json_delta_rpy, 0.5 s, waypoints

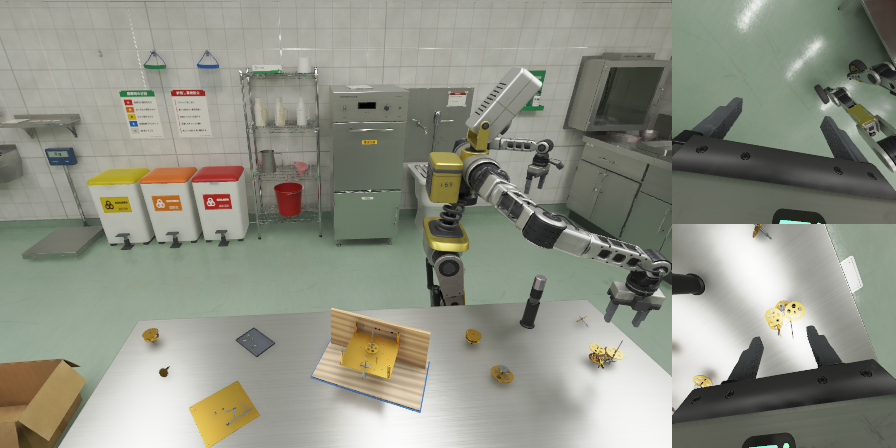R 394 -525 929, 1 9 -100, 98 -17 0, 61. L 430 300 1030, 0 0 -100, -76 -65 0, 110. Base. Camera -356 -1422 1650, -10 89 -44, 99 10 0

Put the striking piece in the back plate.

{"right": {"position": {"x": -0.3, "y": 3.7, "z": -114.8}, "rotation": {"roll": 0.5, "pitch": -0.2, "yaw": -0.5}}, "left": {"position": {"x": 0.1, "y": 0.0, "z": 0.0}}, "base": {"forward": -0.1, "left": 0.0, "turn_left": 0.0}}
